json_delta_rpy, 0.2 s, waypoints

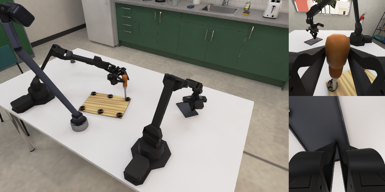R 489 -548 775, 0 0 -100, 56 -83 0, 2. L 353 -107 938, -21 -96 -16, -98 21 1, 36. Camera -491 -757 1633, 68 40 -62, 52 -86 0

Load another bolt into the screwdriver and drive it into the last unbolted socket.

{"right": {"grip": 0.00}, "left": {"position": {"x": 0.5, "y": 0.0, "z": -1.1}, "rotation": {"roll": 0.1, "pitch": 0.1, "yaw": 0.0}, "grip": 0.49}}
